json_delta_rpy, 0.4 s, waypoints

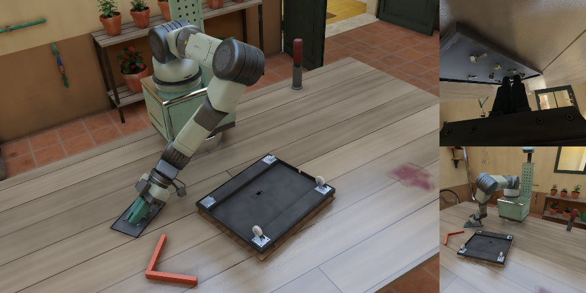R 285 -336 21, 9 -76 -64, 99 12 0, 6. Camera 1191 -469 869, -73 35 -58, 48 87 -9

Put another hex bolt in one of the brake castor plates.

{"arm": {"position": {"x": 2.6, "y": 2.4, "z": 12.5}, "rotation": {"roll": 0.8, "pitch": -0.1, "yaw": 0.1}, "grip": 0.00}}
